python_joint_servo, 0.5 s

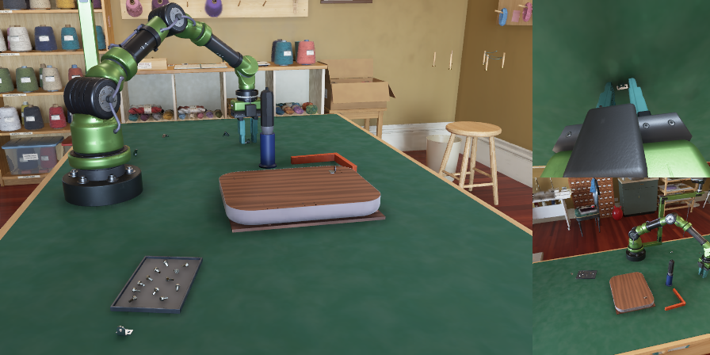R joints -55 56 -16 68 -3 69 99, 378 391 13, 0 0 -100, -99 -16 0, 28. Camera 200 -1078 375, 15 94 -32, 99 -16 -1
arm.servo_j([-0.958, 0.970, -0.285, 1.183, -0.058, 1.207, 1.729])
arm.gripper.move(0.028)

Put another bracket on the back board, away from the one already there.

arm.servo_j([-0.957, 0.973, -0.283, 1.187, -0.054, 1.197, 1.730])
